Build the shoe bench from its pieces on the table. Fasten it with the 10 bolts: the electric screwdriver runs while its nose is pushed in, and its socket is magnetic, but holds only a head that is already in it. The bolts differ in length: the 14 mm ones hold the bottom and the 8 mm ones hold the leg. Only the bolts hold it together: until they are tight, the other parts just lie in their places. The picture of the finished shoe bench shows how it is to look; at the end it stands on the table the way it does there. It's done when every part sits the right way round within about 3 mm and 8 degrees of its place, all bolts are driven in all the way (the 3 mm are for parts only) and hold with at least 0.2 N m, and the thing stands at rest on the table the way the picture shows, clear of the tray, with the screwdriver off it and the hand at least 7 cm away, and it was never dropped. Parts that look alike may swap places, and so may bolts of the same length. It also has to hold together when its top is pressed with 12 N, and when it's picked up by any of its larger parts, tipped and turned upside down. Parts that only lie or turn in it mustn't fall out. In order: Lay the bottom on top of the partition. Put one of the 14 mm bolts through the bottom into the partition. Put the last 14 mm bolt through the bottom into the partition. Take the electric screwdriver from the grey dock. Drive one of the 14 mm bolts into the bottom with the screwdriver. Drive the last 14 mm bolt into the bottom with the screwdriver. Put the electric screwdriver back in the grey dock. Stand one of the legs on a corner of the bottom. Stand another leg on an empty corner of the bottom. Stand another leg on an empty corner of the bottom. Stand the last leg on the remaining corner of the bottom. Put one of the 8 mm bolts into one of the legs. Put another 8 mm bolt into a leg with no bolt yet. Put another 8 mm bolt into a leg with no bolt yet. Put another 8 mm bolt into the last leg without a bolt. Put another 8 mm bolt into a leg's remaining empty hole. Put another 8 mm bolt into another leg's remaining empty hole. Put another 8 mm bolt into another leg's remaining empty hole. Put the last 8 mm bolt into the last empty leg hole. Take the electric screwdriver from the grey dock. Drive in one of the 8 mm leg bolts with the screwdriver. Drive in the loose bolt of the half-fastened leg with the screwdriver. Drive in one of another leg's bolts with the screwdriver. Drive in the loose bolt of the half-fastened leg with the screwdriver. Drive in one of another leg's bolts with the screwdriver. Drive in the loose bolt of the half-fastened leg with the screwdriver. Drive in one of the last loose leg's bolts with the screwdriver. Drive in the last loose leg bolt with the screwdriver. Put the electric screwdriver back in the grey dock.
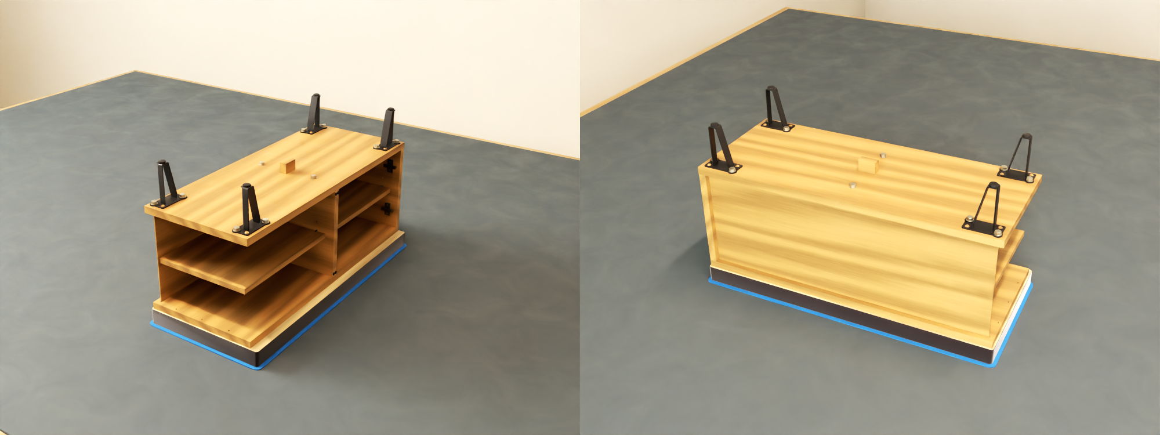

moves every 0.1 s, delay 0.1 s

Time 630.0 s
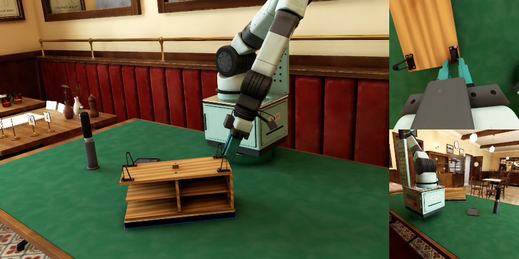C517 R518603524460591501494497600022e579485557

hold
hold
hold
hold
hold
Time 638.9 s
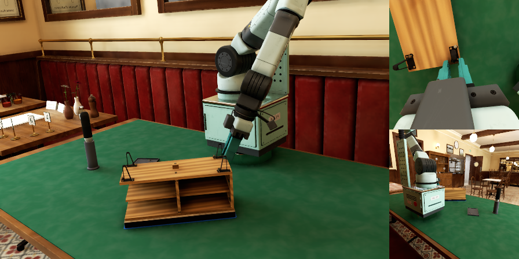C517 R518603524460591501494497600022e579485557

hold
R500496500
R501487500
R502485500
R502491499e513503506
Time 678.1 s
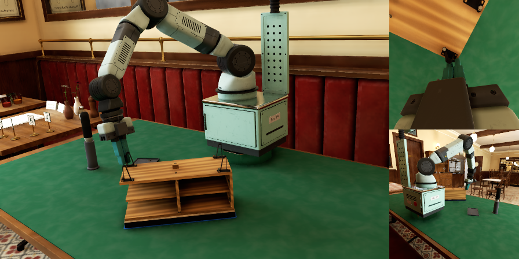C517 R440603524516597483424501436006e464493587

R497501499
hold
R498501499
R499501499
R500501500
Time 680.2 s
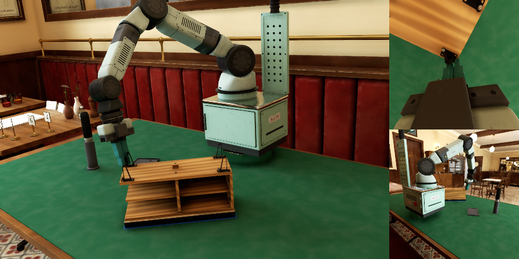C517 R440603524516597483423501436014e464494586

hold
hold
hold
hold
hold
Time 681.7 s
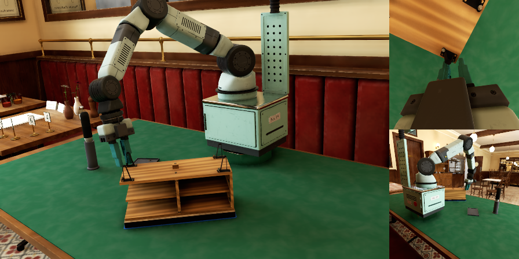C517 R440603524516597483423501436022e464494586

hold
hold
hold
hold
hold
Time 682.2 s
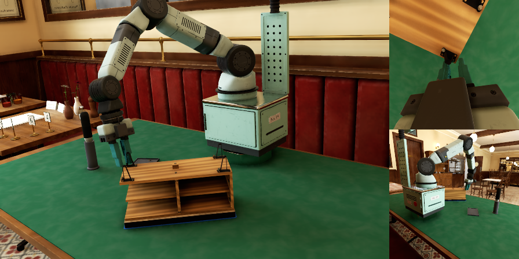C517 R440603524516597483423501436022e464494586

hold
hold
hold
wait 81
R499492501
R498482503
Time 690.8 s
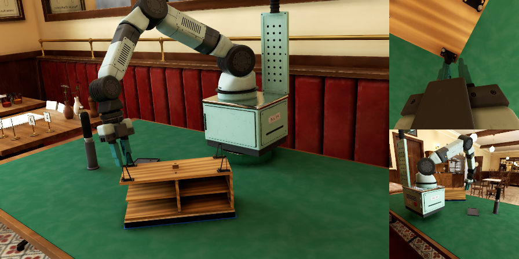C517 R440602524516597483423501436022e464493587

R496478512502501501500
R494484524504503503514
R493497538506506504500
R495511547508508504500
R496519554508509504500
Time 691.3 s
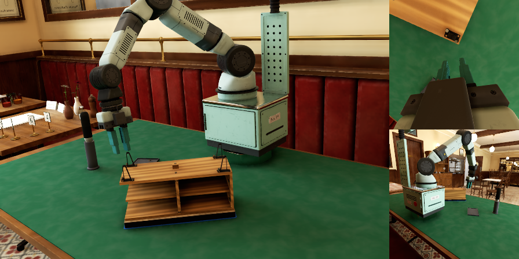C517 R437598538509599490419502442036e468485592

R498521554507509504500
R498521554506509504500
R499522554505509503500
R502522552504510502500
R506522550503510502500
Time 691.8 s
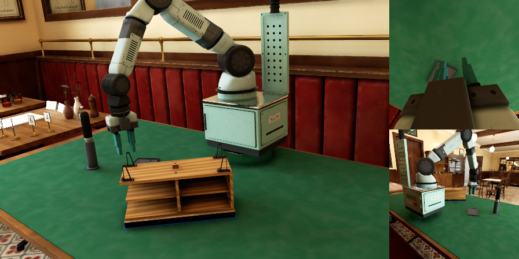C517 R435610567502600499410501457036e468483597

R510522551503510502500
R512523552502510502500
R515523550502510501500
R518523549501511500500
R518522547500511500500
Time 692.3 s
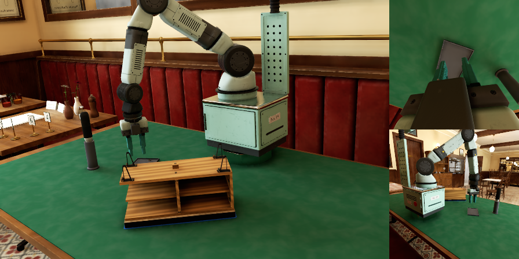C517 R440622594500600502403500475036e465486604

R517522545499511500500
R514518535499508500500
R511514525499506500500
R506507513499504500500
hold
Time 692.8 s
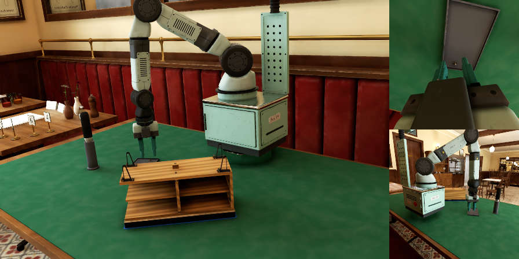C517 R446630611500600500401500489036e460491614

R500500500
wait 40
R500501500500500500479
R500504500
R500507500
R500507500
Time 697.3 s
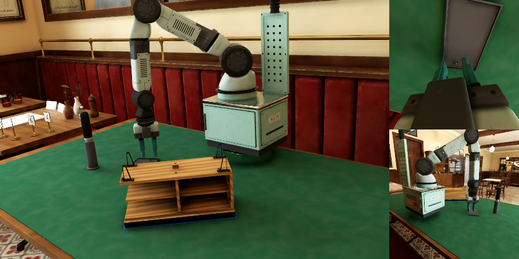C517 R446631611500600500401500489023e459493613

R500505500
R499504500
R499504501
R500505501
R500505500
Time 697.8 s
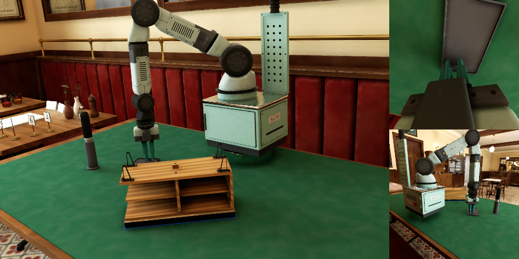C517 R446634611500600500401500489015e458495613

R500505499
R500504500
R500502500
hold
hold
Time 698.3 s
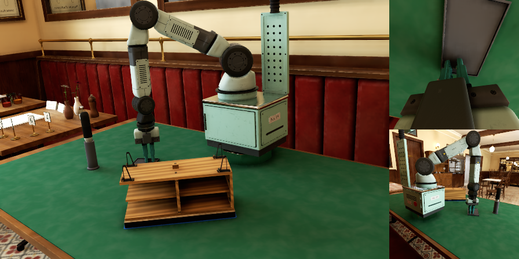C517 R446636611500600500401500489015e457497612

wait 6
R500501500
R500502500
R500502500
R500502500
R500503500
R500500500
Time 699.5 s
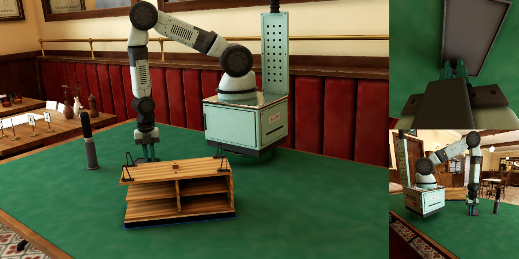C517 R446637611500600500401500489015e456497612

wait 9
R500500500500500500497
hold
hold
R500500500500500500497
hold
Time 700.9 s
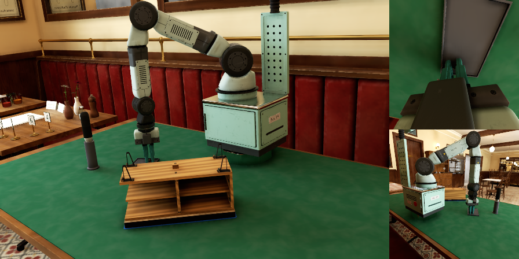C517 R446637611500600500401500489011e456497612

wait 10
R500499500
R500494499500503500500
R500489499500506500500
R500490499500511500500
R500495500500515500500
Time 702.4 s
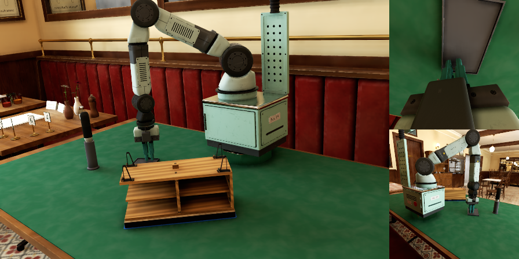C517 R446633610500600500400500498011e458494613

R500498500500517500500
R499499499500518500500
R499499499500518500500
R500500499500518500500
R500501499500518500500
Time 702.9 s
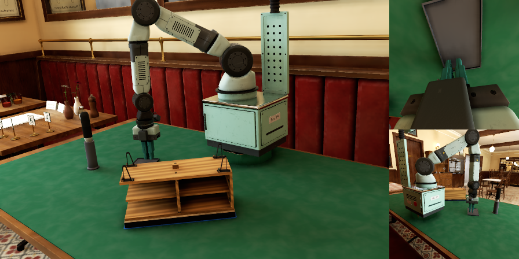C517 R446633610500600500405500530011e459493612

R500502499500518500500
R500504500500517500500
R500507500500514500500
R500508499500509500500
R500508499
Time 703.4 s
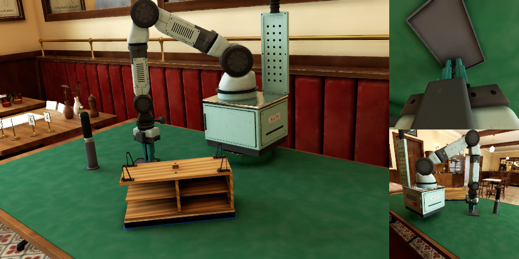C517 R446635610500600500417500555011e457496611

hold
hold
R500500500
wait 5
R500500500500500500508
hold
hold
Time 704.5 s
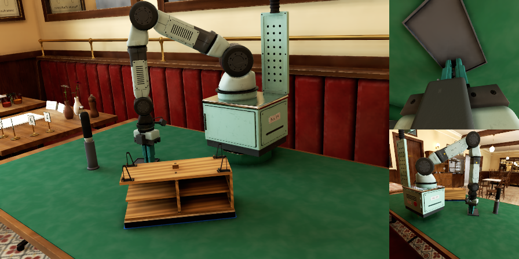C517 R446637609500600500417500555018e457497611

hold
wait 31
R500495500499502499500
R500490500498505497500
R499490500496511493500
R498494500494517488500
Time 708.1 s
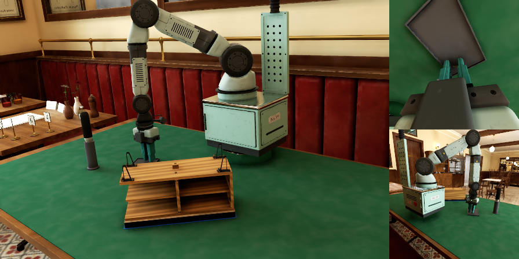C517 R446634609505600497422505562019e458495615

R499496500493522485500
R500496500493524483509
R501496500495524482500
R501496500496524481500
R502496499498522481500
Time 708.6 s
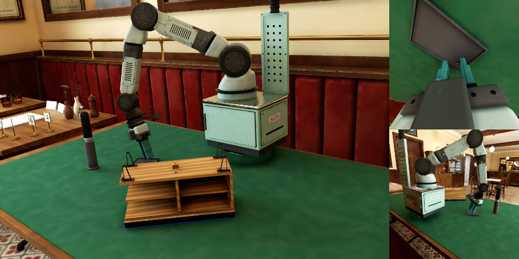C517 R446631609531593481460531586028e456500627

R501496501499522480500
R501496501500522479500
R502496501501522478500
R502496500502520478500
R502496500503519477500
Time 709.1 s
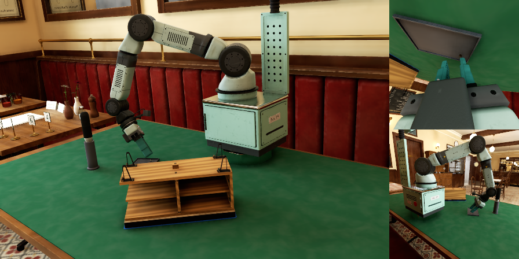C517 R446629610556575465515532593028e451510628

R502497501504518476500
R502498501505517476500
R502499501506516477500
R501499500506514478500
R501500500504511482500
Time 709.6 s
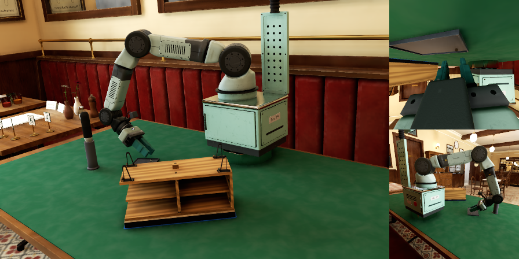C517 R447628610570556455548510587028e447525628

R501501501503508487500
R501501501502504493500
hold
hold
R500501500500500500500
hold
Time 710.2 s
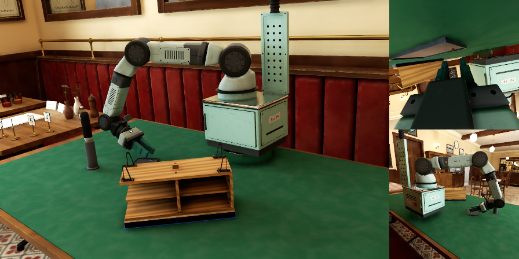C517 R447628610573548452555500584028e446530629

R500500500
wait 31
R500501500500500500483
R501502501
R501503501
R501504501
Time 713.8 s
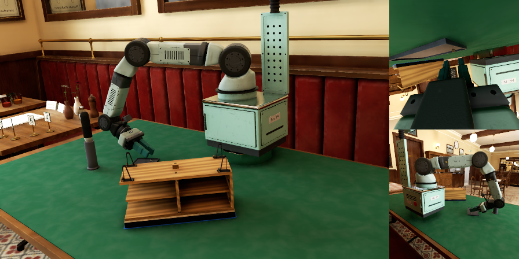C517 R448629611573548452555500583011e446531629

R501505501
R501505501
R501505501
R500505501
R500505500
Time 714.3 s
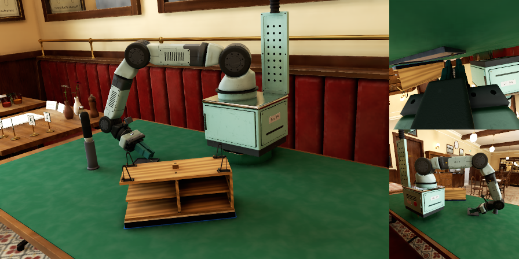C517 R448631611573548452555500583011e446533629

R500504500
R500503500
R500502500
hold
hold
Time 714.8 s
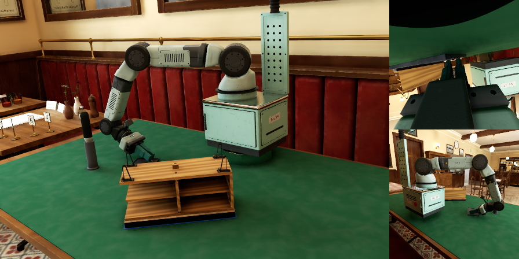C517 R448633611573548452555500583011e446534629

hold
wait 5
R500502500
R500503500
R500503500
R500503500
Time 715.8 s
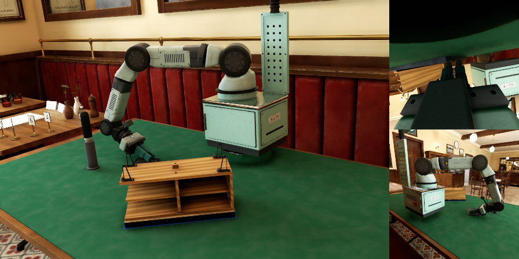C517 R448634611573548452555500583011e446535629

R500500500
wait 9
R500500500500500500497
hold
hold
R500500500500500500497
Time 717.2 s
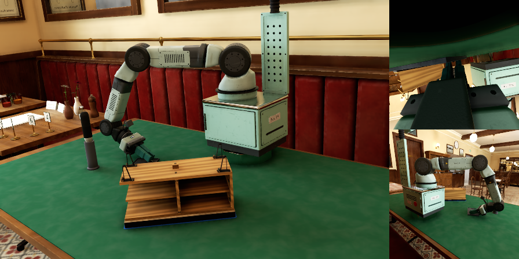C517 R448634611573548452555500583007e446535629

hold
hold
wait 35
R500498499
R500489497501500501500
R501480492503499504500
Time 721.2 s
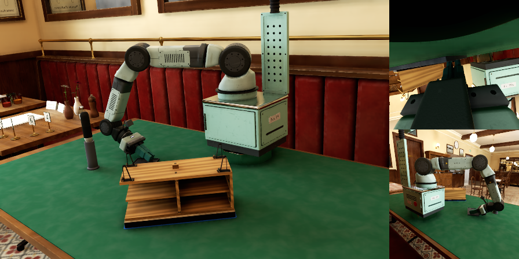C517 R448632611573549452555500583006e446533629

R502476481507497509500
R503474468510495512500
R504473460512494514500
R505473457512494514500
R506473456512494512500
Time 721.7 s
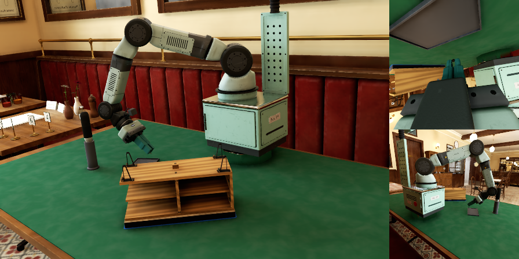C517 R451618594563571468548497588006e452505611

R507474455511494511500
R510476455510495511500
R512477454509495510500
R514479454508495509500
R515480455508495509500
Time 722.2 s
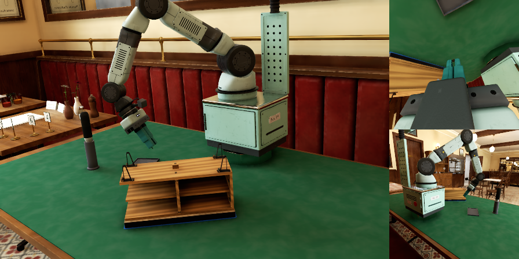C517 R459605568547587489540490591006e469485589

R518481455508496510500
R520482454507496510500
R521483456506496509500
R524482456505496509500
R526483457505496509500
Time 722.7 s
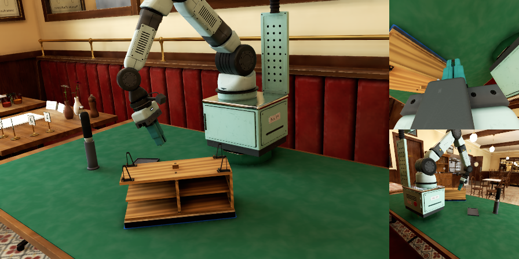C517 R470596547532595501536487593006e491474574

R528485460505497509500
R530486461504497510500
R533487462503497510500
R536489462503496510500
R537490462503496511500
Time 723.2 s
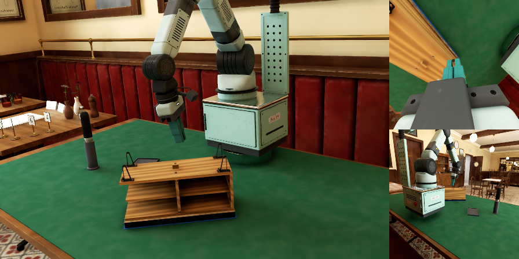C517 R488589527514599509532487594006e512470565

R539491464502497512500
R542492466501497512500
R541495469500496512500
R541499470499496512500
R541505471498496513500
